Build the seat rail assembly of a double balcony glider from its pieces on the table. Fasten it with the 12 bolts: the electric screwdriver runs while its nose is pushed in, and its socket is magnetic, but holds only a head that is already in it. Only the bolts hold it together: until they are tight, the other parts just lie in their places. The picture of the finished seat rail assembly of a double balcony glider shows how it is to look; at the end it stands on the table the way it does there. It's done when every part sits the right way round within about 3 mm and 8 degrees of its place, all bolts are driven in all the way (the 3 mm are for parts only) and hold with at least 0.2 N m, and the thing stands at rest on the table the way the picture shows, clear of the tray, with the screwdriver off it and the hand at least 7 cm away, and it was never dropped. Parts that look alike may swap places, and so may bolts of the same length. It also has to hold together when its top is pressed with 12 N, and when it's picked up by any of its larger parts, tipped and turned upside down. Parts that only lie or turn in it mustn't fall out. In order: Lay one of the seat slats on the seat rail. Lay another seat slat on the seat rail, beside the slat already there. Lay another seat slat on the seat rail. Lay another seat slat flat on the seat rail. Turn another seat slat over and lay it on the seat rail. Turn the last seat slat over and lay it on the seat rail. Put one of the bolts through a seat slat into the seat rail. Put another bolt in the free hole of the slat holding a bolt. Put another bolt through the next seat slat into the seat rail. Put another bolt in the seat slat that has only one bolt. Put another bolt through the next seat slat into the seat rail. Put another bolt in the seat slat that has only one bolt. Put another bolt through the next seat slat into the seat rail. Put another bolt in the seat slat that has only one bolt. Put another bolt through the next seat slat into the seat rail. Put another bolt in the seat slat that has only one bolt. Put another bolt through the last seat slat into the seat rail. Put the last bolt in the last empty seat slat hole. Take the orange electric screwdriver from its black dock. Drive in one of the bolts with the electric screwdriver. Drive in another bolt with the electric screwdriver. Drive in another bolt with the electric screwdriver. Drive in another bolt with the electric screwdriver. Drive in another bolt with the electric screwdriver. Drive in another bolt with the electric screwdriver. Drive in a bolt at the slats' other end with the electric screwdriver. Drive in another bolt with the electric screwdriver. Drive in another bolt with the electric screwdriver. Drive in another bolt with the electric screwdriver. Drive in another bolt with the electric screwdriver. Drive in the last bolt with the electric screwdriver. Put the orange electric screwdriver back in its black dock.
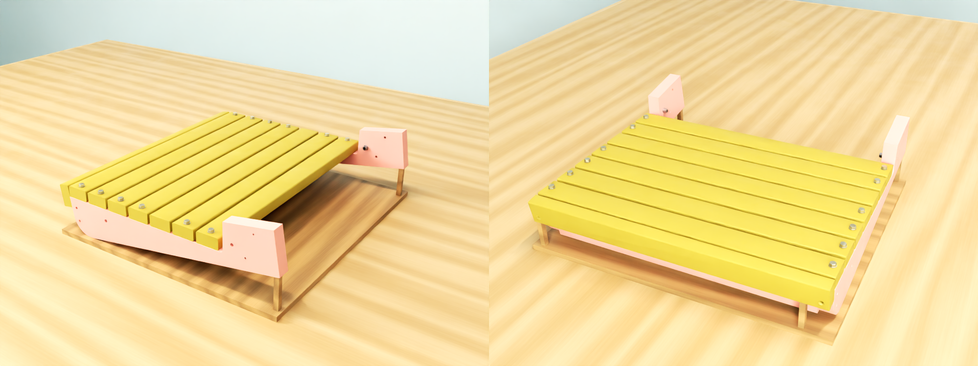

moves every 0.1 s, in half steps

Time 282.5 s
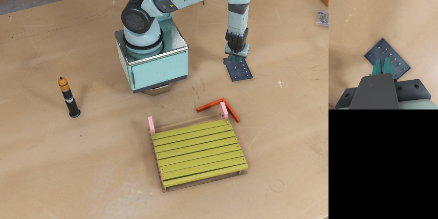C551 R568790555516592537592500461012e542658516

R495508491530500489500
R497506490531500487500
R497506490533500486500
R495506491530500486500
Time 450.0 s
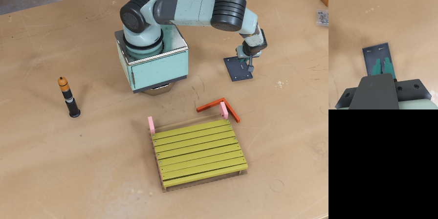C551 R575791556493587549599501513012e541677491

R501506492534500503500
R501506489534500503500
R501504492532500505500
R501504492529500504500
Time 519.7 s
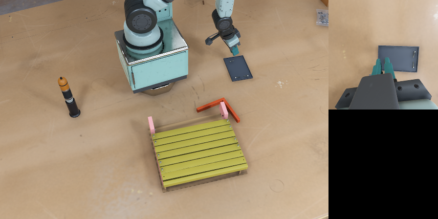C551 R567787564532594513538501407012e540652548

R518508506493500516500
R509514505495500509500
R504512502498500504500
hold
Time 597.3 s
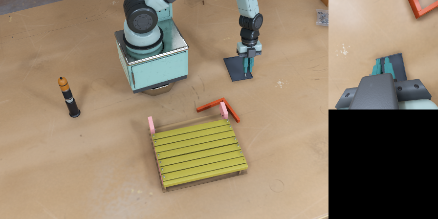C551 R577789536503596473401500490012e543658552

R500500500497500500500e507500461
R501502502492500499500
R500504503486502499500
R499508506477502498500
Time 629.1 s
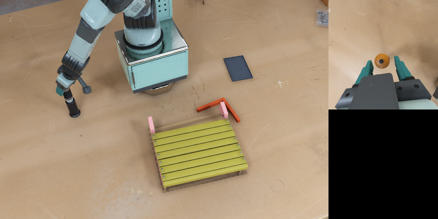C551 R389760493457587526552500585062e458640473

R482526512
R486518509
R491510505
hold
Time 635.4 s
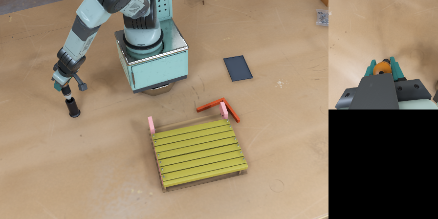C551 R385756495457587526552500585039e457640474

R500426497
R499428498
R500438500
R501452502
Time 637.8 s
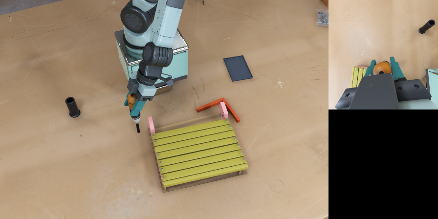C551 R461740447456587476452500588039e506628509

R571506501499478498500
R554506502500484500500
R537506504500488500500
R523506502500492500500
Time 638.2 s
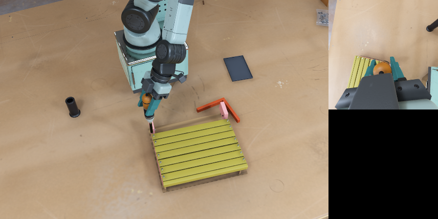C551 R472742448459587471443500582039e510628515

R511502501
hold
hold
hold
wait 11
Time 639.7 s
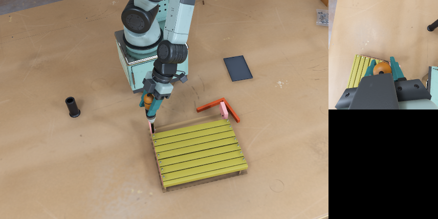C551 R472742448459587471442500582039e510628515

R500506500
R500514503
R500516503
R501514502
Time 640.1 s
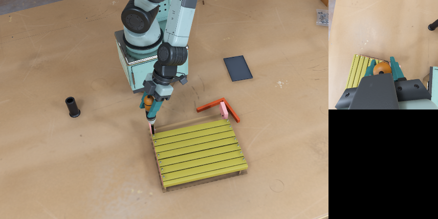C551 R472745448459587471442500582039e512630513

R501508502
hold
hold
R500498500
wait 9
R500502500
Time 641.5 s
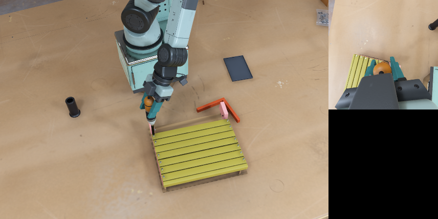C551 R472746448459587471442500582039e513631512

R500506500
R500506500
R500506500
R500508500
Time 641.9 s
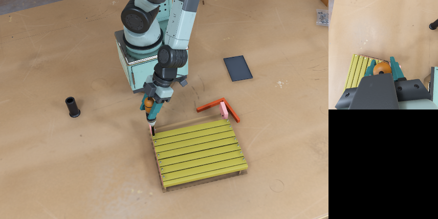C551 R472747448459587471442500582039e514632511

R500508500
R501508502
hold
R500504500
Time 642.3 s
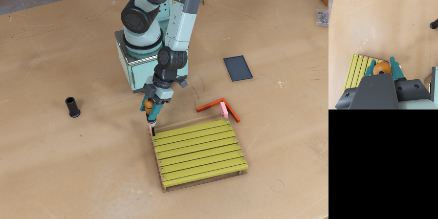C551 R473748448460587471442500582039e514632510

R500504500
R500506500
hold
hold
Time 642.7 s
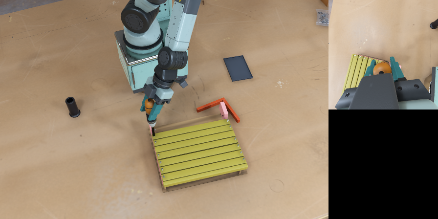C551 R473749448460587471442500582039e515633510

R500504500
R500506500
hold
hold
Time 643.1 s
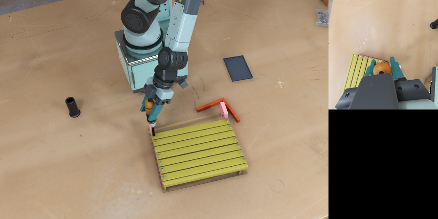C551 R473749448459587471442500582039e515633510

R500506500
hold
hold
hold
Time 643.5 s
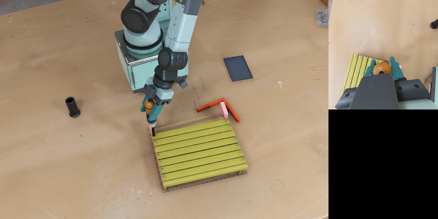C551 R473749448459587471442500582039e515633510

R500506500
hold
hold
hold
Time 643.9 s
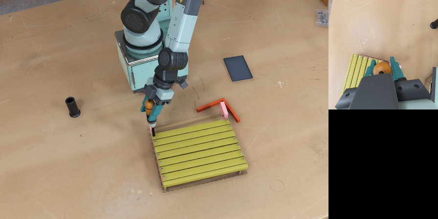C551 R473750448459587471442500582039e515633510

hold
Re524516501
hold
R500504500
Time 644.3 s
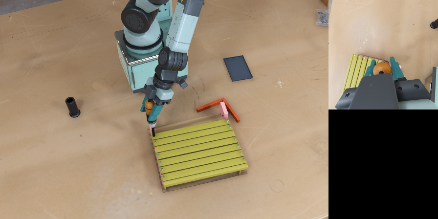C551 R473750448459587471442500582039e518635510

R500506500
hold
R500506500
hold
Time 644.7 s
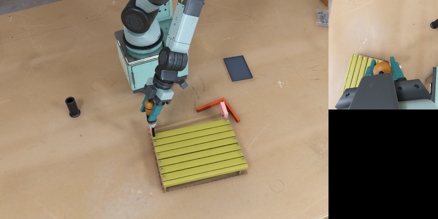C551 R473750448459587471442500582039e518635510

hold
R500506500
hold
R500506500
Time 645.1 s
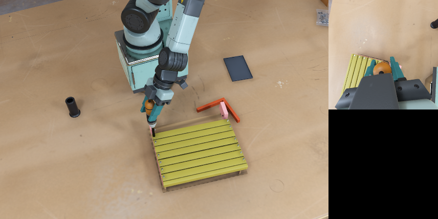C551 R473750448459587471442500582039e518635510

hold
R499506498
hold
R498506501
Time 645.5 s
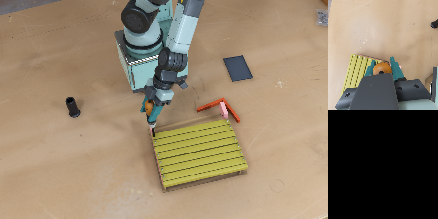C551 R473750448460587471442500582039e518635510

hold
R500506500
hold
hold
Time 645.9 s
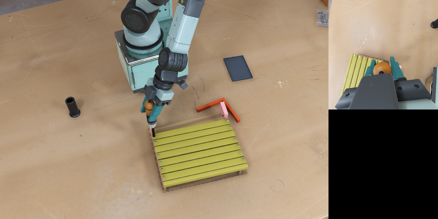C551 R473751448459587471442500582039e519635510

hold
R498506501
hold
R500506500
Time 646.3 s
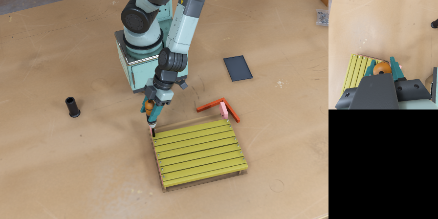C551 R473751448460587471442500582039e519635510

R499506498
hold
hold
hold
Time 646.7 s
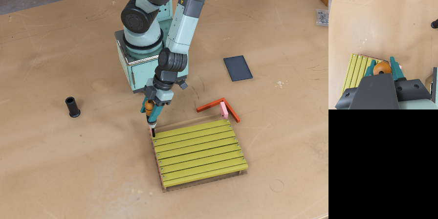C551 R473751448460587471442500581039e518635509

hold
R500508500
hold
hold
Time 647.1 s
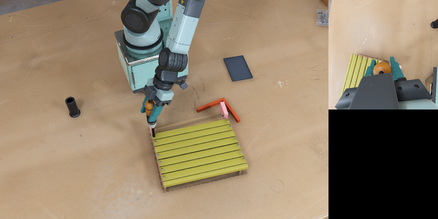C551 R473751448459587471442500582039e519635510

hold
Re520516499
hold
hold
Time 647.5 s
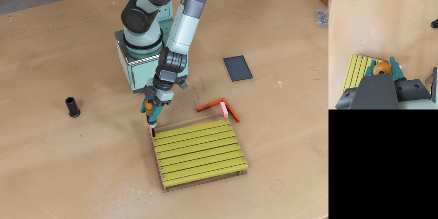C551 R473751448459587471442500582039e521637510

R500504500
R500488500
R499470498500500500500
R501466494
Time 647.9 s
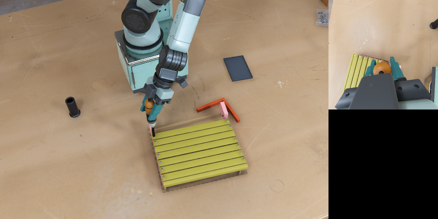C551 R473748448459587471442500582039e520635513

R503470487
R507482474
R508492465
R507502471
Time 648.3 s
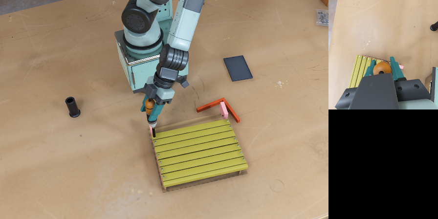C551 R474744443459587471442500582039e520635513

R504506483
R502506493
hold
R500498500
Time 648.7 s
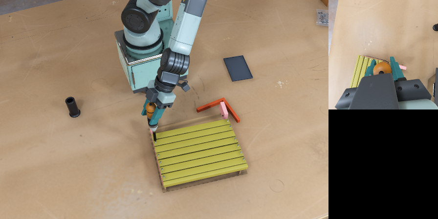C551 R474745441459587471442500582039e520636510

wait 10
R500500500
R502504499
R502506499
R502508499
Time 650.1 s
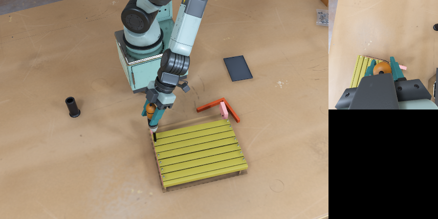C551 R474746441459587471442500582039e521637510

R500508500
R500508500
R500508500
R501508502
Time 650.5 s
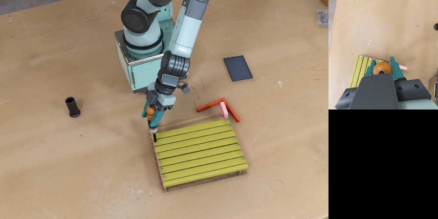C551 R474748441459587471442500582039e521638508

hold
R500506500
hold
hold
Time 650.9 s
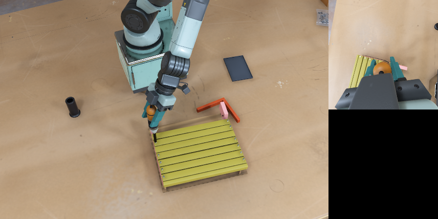C551 R474748440459587471442500582038e521638508

R500506503
R501506502
R500506500
R500506500
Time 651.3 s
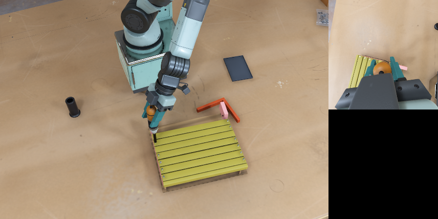C551 R474749441459587471442500582039e521638508

hold
R500506500
R500506500
R500506500
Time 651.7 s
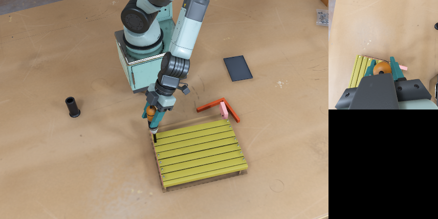C551 R474749441459587471442500582039e521638507

R500506500
hold
R500506500
hold
